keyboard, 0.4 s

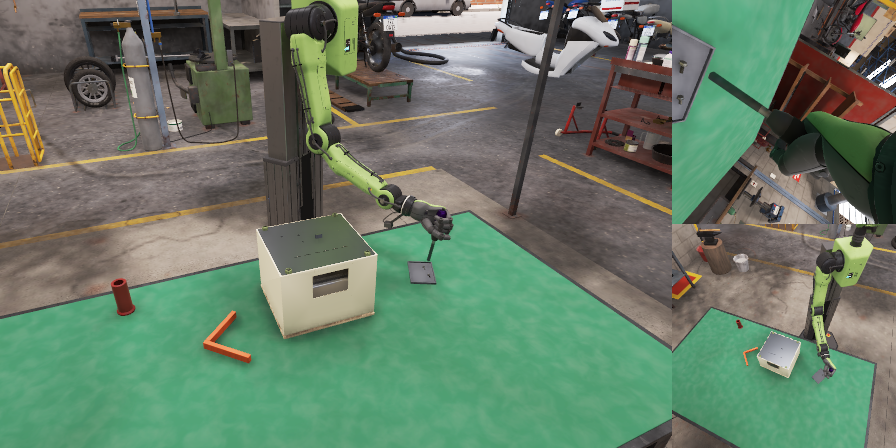R 331 684 1138, 35 14 -93, 92 13 36, 0, tips 35 64 102, 20 38 67, 6 36 67, -9 34 61. Base. Camera 846, 0 49 87, 100 -1 0

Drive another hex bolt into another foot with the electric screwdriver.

> a5 f9 w5 j1
